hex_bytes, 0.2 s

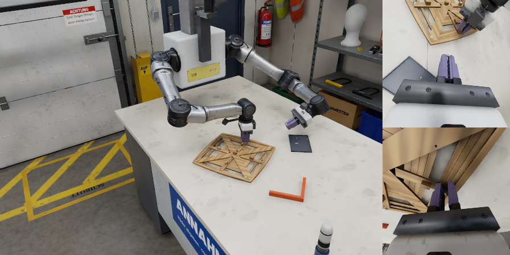R 217 866 1340, 0 100 0, -6 0 100, 12. L 425 798 1328, -84 51 -17, -34 -27 90, 2. Base. Camera 896, -3 51 86, 100 6 0

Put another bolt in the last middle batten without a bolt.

80180475C800800800E0785C8468597E9907A51FFF800800800
